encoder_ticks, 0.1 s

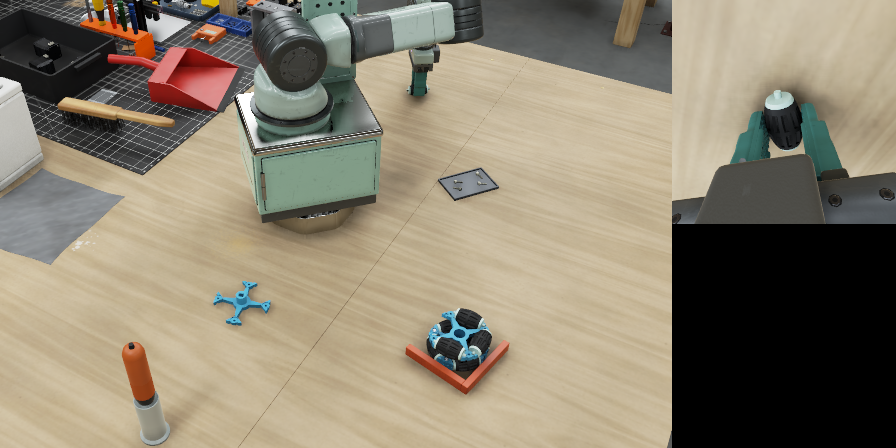R joints -94 89 67 84 -86 67 99, -360 383 24, 0 0 -100, 98 -20 0, 32. Camera 1254 -290 1082, -72 20 -66, 27 96 0
974,3063,2809,3000,1066,2811,3173,32

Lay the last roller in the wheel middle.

975,3060,2810,3002,1068,2813,3174,27
